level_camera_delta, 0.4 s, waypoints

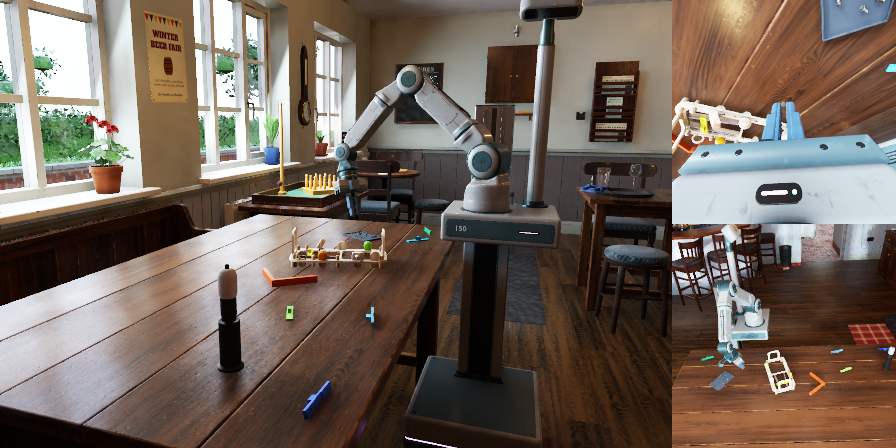R 67 318 1834, 14 94 -31, 91 0 42, 6. Base. Camera 444, 0 19 98, 100 0 0

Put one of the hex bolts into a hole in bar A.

R464496435537462525505 B500500500
